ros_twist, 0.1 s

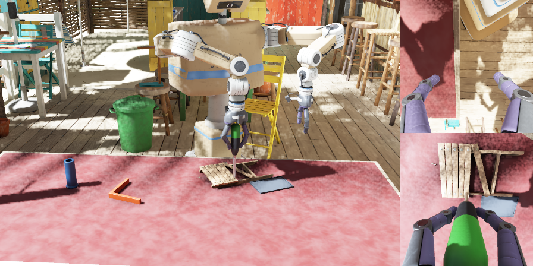R 431 -172 169, 0 -1 -100, 14 99 -1, 28, tips 0 -23 146, 0 22 146. L 345 236 151, 0 0 -100, -89 45 0, 100, tips 0 58 146, 0 -58 147. Base. Camera 1710 -998 828, -82 43 -37, 46 89 0

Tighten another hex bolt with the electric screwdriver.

right_twist: {linear: {x: 0.008, y: 0.002, z: -0.002}, angular: {x: 0.00, y: 0.00, z: 0.00}}
right_gripper: {position: 0.013}
right_thumb: {thumb_x: 0.000, thumb_y: 0.000, thumb_z: 0.000}
right_index: {index_x: 0.000, index_y: 0.000, index_z: 0.000}
left_twist: {linear: {x: 0.000, y: 0.000, z: 0.000}, angular: {x: 0.00, y: 0.00, z: 0.00}}
left_gripper: {position: 0.100}
left_thumb: {thumb_x: 0.000, thumb_y: 0.000, thumb_z: 0.000}
left_index: {index_x: 0.000, index_y: 0.000, index_z: 0.000}
cmd_vel: {linear: {x: 0.000, y: 0.000}, angular: {z: 0.00}}
